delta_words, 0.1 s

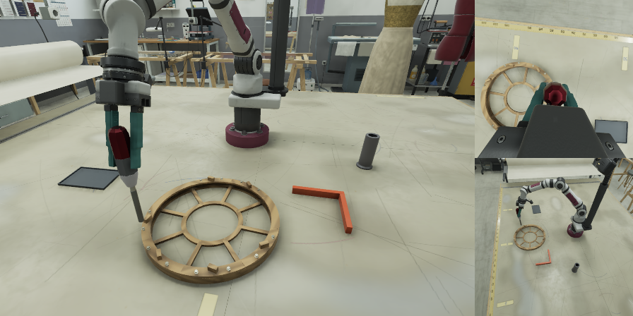R -205 222 384, -6 93 -36, -98 0 18, 32. Camera 418, 0 49 87, 100 1 0

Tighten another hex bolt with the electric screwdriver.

R down 1 close 31
